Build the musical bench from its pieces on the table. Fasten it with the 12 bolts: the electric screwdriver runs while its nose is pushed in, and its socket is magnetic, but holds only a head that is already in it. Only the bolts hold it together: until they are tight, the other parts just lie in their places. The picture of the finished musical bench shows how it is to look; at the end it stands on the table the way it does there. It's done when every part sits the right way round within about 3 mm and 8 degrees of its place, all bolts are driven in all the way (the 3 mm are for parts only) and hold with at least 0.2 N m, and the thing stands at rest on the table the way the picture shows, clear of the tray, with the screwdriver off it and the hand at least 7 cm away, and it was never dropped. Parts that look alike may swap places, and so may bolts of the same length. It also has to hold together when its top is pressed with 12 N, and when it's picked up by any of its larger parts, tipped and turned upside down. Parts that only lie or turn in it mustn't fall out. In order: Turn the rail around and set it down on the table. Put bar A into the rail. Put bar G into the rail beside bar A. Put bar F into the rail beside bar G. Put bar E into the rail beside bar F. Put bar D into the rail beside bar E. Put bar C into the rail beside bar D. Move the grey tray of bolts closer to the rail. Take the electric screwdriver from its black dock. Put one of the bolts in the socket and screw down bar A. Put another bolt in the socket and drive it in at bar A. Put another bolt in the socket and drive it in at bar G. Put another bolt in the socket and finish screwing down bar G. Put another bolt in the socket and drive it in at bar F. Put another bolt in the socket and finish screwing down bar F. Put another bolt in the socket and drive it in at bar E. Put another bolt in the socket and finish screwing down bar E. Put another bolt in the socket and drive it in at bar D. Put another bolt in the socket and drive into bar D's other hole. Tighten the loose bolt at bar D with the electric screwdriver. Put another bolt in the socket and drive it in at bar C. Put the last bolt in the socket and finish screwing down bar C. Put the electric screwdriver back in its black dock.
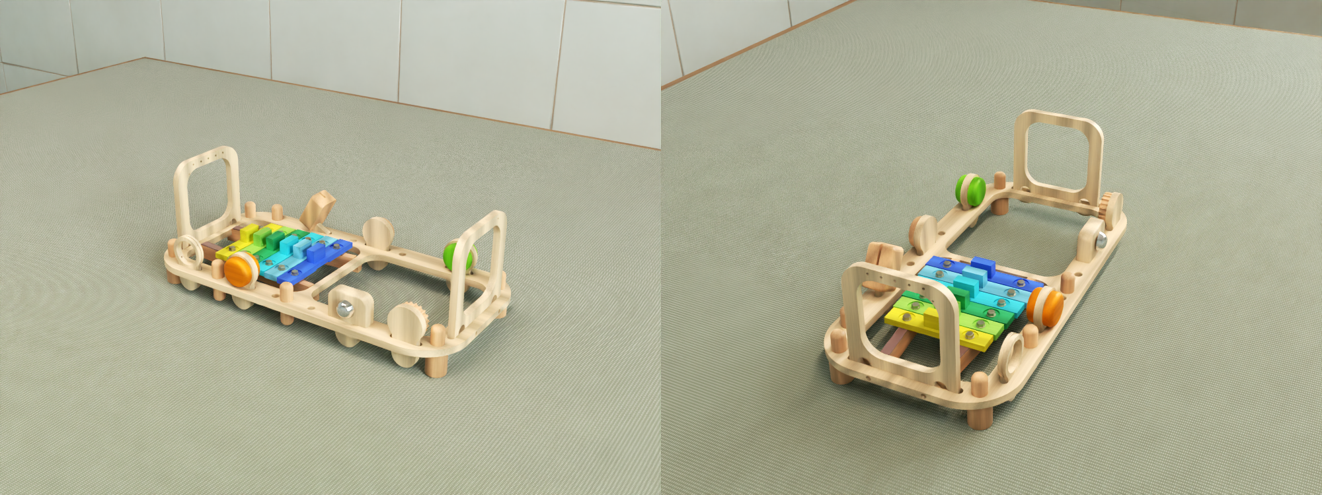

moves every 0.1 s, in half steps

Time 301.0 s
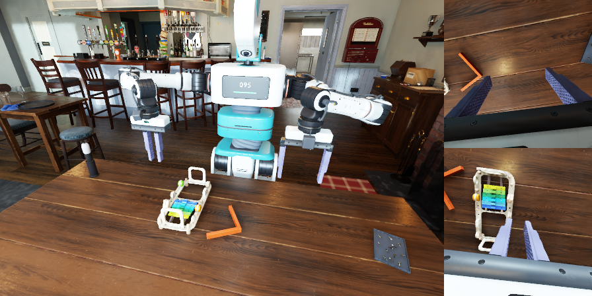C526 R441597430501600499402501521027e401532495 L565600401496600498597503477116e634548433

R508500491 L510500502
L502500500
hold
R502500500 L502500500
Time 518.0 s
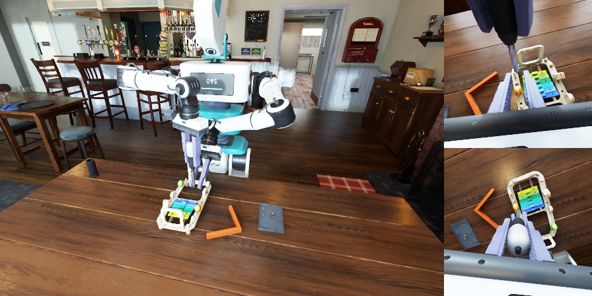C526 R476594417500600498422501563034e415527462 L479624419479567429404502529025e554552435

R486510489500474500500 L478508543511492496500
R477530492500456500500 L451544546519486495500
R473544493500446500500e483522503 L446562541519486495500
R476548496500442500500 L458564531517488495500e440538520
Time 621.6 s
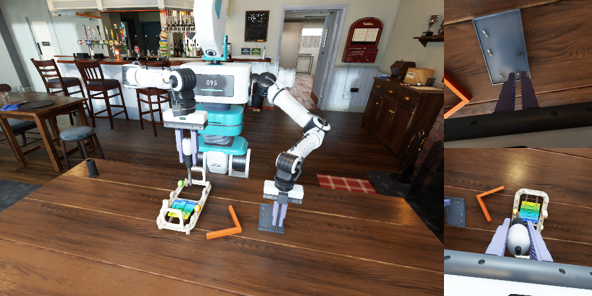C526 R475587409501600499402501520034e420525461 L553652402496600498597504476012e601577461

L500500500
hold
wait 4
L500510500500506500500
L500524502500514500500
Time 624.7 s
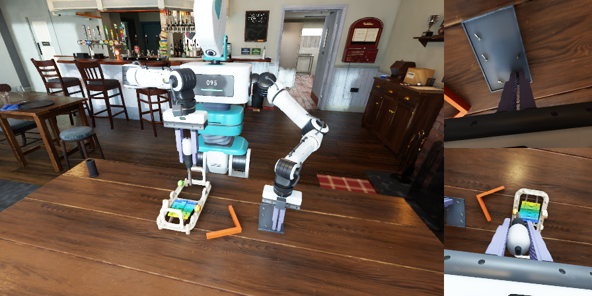C526 R475587410501600499402501520034e420525461 L553658402496600499595503468006e600579462

L500494502
L501484504
L504482511500492500500
L505492519500484500500
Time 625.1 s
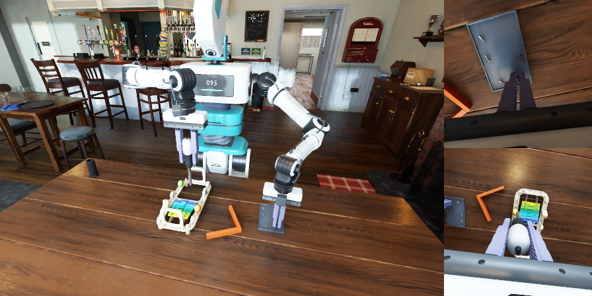C526 R475587409501600499402501520034e420525461 L553656404496600498596503472006e602578462

L505504517500488500500
L505510507
L502512502
L500508500500500500500
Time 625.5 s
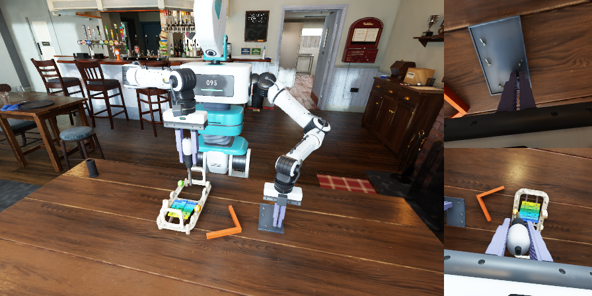C526 R475587409501600499402501520034e420525461 L554658405496600498597503475006e603578464

L498506500
hold
L500502502
hold
hold
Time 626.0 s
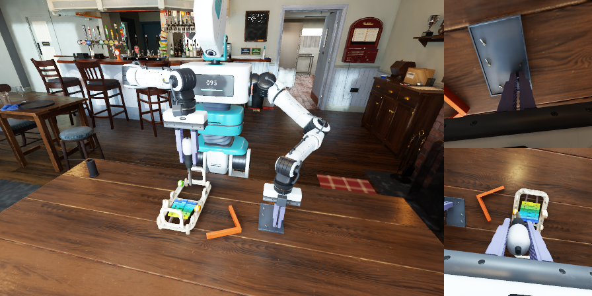C526 R475587409501600499402501520034e420525461 L554658405496600498597503476006e603578464

hold
hold
L500500500500500500506
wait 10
L500498500
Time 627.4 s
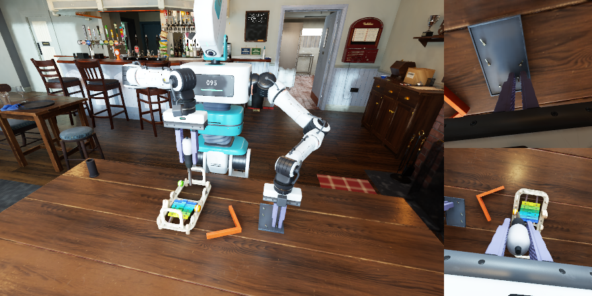C526 R475587409501600499402501520034e420525461 L554658405496600498597503476012e603578464

L498488498
L497480493500500500496
L496484485
L495494481
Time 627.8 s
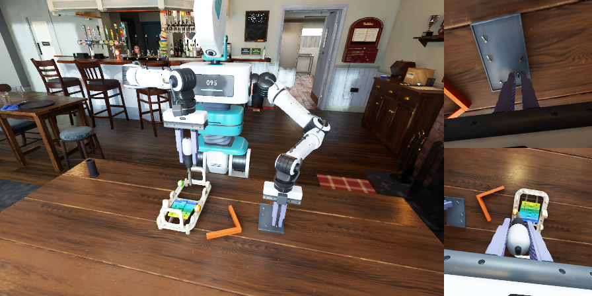C526 R475587409501600499402501520034e420525461 L553655404496600498597503475012e602578463

L496498487500500500505
hold
L500500500
hold
hold
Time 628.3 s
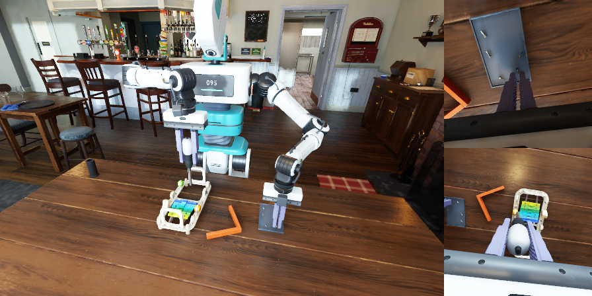C526 R475587409501600499402501520034e420525461 L553655402496600498597503475007e601578462

hold
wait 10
L500502500500498500500
L502506498500490500500
L504510499500484500500
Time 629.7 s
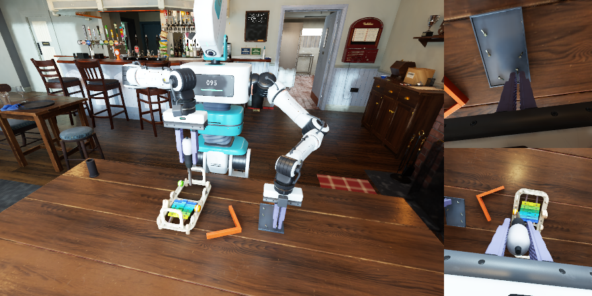C526 R475587409501600499402501520034e420525461 L553656402496600498598503480007e601578462

L504512499500488500500
L502512498
L500508500
L500506500
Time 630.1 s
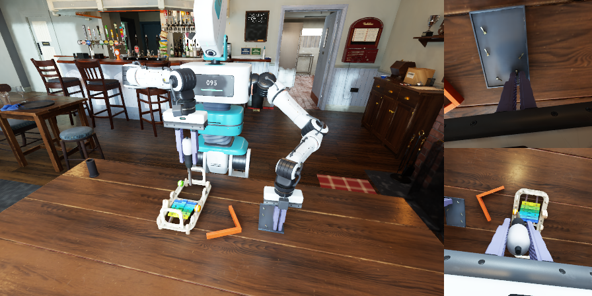C526 R475587409501600499402501520034e420525461 L553658401496600498599503484007e600579462

L500504500
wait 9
L500504500500500500493
hold
hold
hold
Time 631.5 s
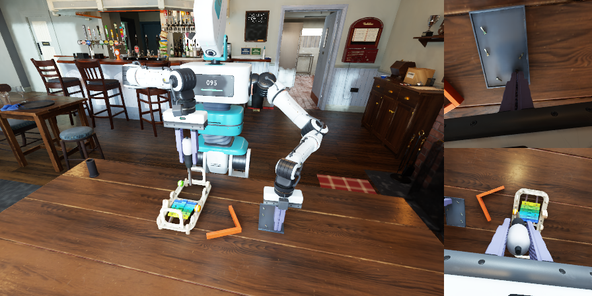C526 R475587410501600499402501520034e420525461 L553658401497600498599503484002e600579462

hold
hold
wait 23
L493488503
L483468505e505486495
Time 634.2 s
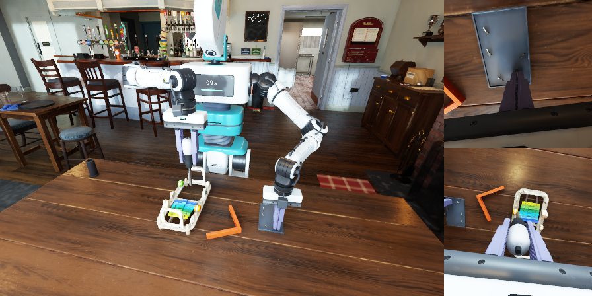C526 R475587409501600499402501520034e420525461 L552656402496600498599503484002e600579462

L468446509
L453434516
L433442521
L417462524
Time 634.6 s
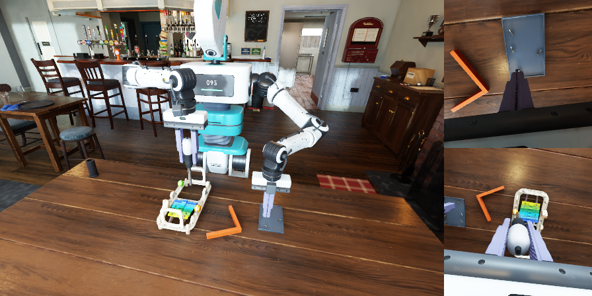C526 R475587409501600499402501520034e420525461 L540644406496600497599503484002e598577459

L406478528
L403484530
L412484525494514501500
L424484519487534504500
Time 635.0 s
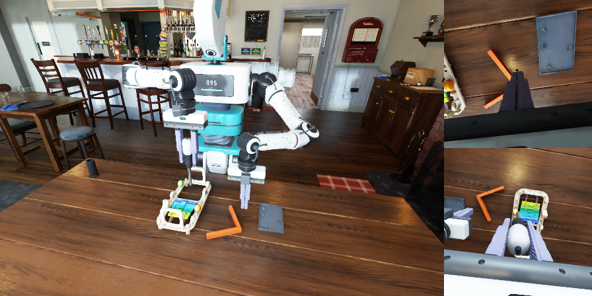C526 R475587409501600499402501520034e420525461 L520640412496600495597503476002e587580453

L439488514477554504500
L454490506469570503500
L463492502466578498500e522486504
L467492500463580491500
